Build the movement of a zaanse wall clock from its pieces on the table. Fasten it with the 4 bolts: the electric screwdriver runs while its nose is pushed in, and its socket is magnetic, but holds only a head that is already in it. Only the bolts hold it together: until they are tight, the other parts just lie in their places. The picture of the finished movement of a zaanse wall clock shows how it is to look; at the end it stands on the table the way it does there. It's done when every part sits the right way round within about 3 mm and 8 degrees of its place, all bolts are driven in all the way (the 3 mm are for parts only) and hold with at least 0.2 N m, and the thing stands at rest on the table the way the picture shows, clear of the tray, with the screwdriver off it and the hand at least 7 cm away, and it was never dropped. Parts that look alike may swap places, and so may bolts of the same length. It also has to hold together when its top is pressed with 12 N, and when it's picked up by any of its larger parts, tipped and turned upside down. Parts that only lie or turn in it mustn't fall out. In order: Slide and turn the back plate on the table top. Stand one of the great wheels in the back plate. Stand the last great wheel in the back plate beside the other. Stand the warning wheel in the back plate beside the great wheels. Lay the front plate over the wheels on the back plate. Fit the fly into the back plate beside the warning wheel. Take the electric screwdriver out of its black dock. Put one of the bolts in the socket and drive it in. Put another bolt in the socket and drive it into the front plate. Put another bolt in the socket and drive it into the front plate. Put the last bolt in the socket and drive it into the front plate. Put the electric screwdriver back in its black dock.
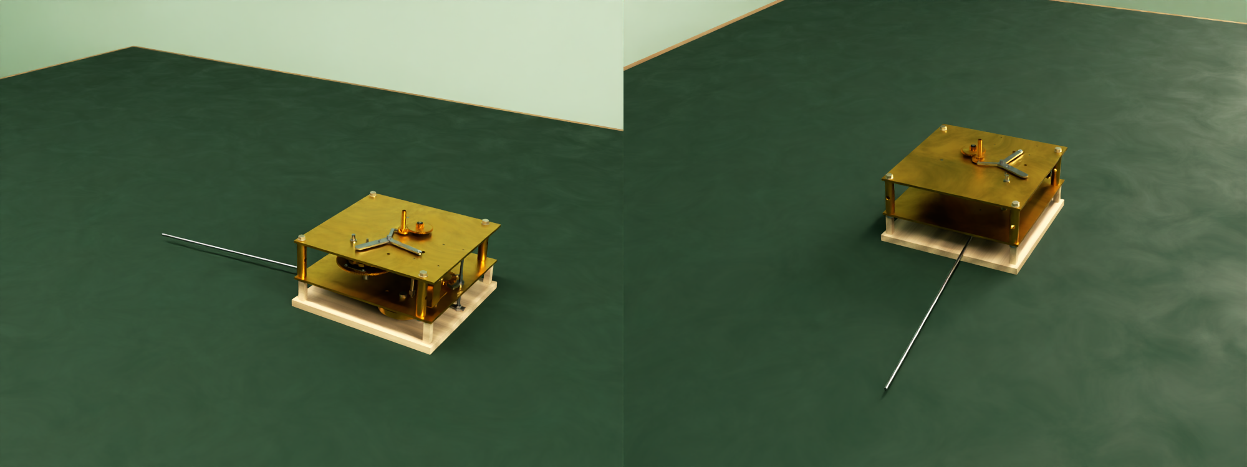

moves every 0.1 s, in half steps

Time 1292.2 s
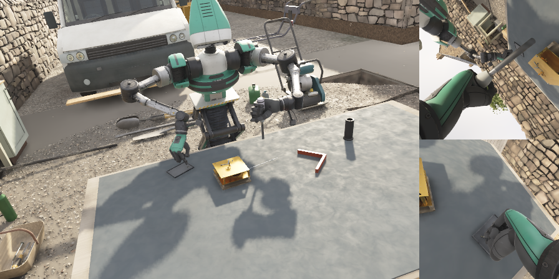C528 R444691555517599497448506415000t521544581i517548625m507543574r490540566l478539560e379614620 L527639544430503429571493430000t535435602i520462568m505463568r491468564l478469561e586610640

R501498502495500505500
R503496503491498510500
R505494505488496514500
R504492507483496518500
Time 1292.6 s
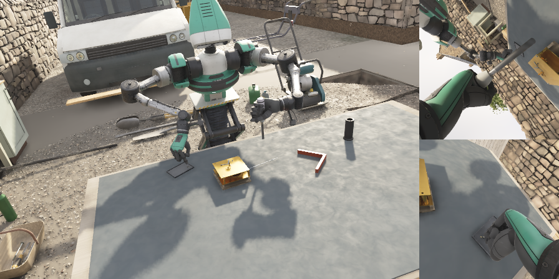C528 R444690555511599492449499414000t521544581i517548625m507543574r490540566l478539560e380614619 L527639544430503429571493430000t535435602i520462568m505463568r491468564l478469561e586610640

R506490510480496522500
R508488510478494523500 Lm500494489
R508488510476494523500 Li502494488
R510490511476494523500 Lt499495496
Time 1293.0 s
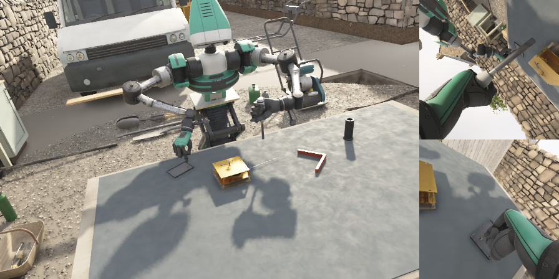C528 R445688556496597477454478414000t521544581i517548625m507543574r490540566l478539560e383616616 L527639544430503429571493430000t535435602i520462568m505464568r491468564l478469561e586610640

R508492510478496521500e524504479
R507492506483496518500
R505492505486496515500
R503498505491498510500
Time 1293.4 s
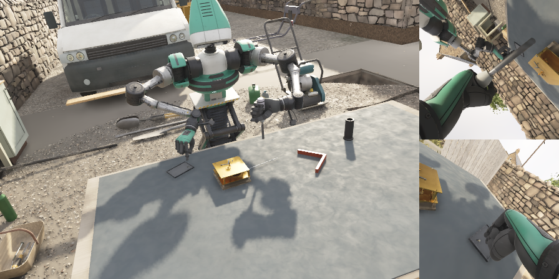C528 R446686557484592464461461417000t521544581i517548625m507543574r490540566l478539560e387617612 L527639544430503429571493430000t535434601i520462568m505464568r491468564l478469561e586610640

R503498503494500507500
Li501494489
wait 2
Lt498496498
hold
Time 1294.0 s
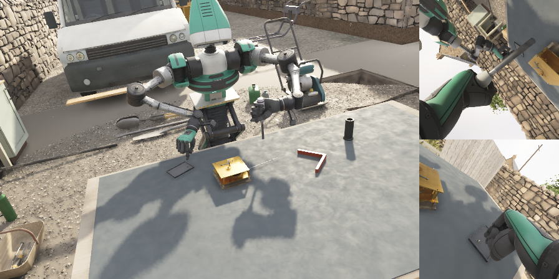C528 R446686557482591462462458418000t521544581i517548625m507543574r490540566l478539560e388617611 L527639544430503429571493430000t535435602i520462568m505464568r490468564l478469561e586610640

hold
Li500494488r498490491
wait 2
Lm501493489
hold
R500506502
R500514502 Li501494488
R500526500
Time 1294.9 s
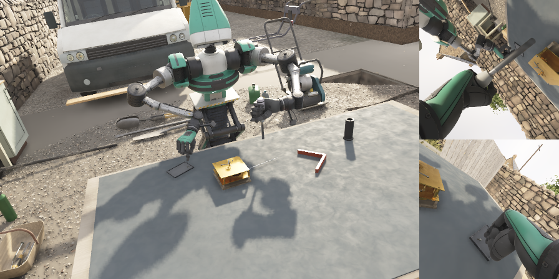C528 R446688557482591462462458418000t521544581i517548625m507543574r490540566l478539560e389618611 L527639544430503429571493430000t535435602i520462568m506463568r490468564l478469561e586610640

R500534500
R500534500 Lm500494489r499490492
R500528502
R500514502
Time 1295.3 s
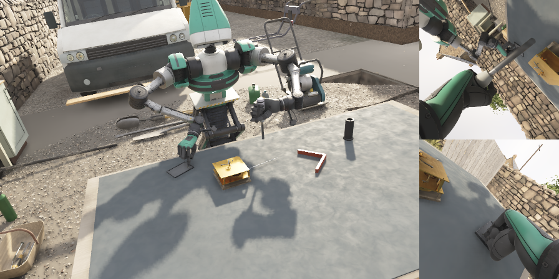C528 R446694557482591462462458418000t521544581i517548625m507543574r490540566l478539560e391621610 L527639544430503429571493430000t535435602i520462568m506463568r491468564l478469561e586610640

hold
Lt499496497m499493489r499490491
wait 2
Li502494488
hold
Lt499496498
R498500500
hold
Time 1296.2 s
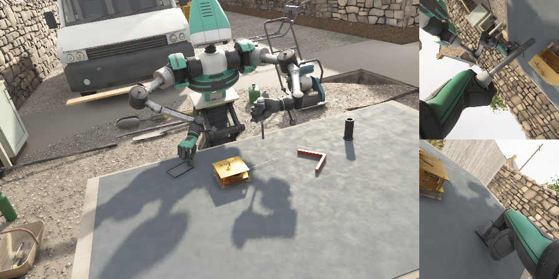C528 R446695557482591462462458418000t521544581i517548625m507543574r490540566l478539560e391621610 L527639544430503429571493430000t535435602i520462568m505463568r491468564l478469561e586610640

hold
Li501494488
Lm500494489
R498500500
Lt499495497
hold
